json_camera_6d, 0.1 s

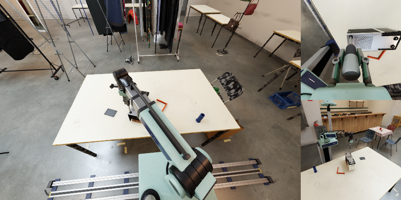R -174 4 755, -1 64 77, 25 -74 62, 34. Base. Camera 1678, 0 -63 -78
{"arm": {"position": [-0.174, 0.004, 0.755], "rotation": [-0.968, -0.199, 0.154, 0.251, -0.742, 0.622], "gripper": 0.034}, "base": [0.000, 0.000, 0.000]}

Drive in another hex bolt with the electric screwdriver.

{"arm": {"position": [-0.174, 0.002, 0.753], "rotation": [-0.968, -0.194, 0.160, 0.252, -0.746, 0.616], "gripper": 0.000}, "base": [0.000, 0.000, 0.000]}
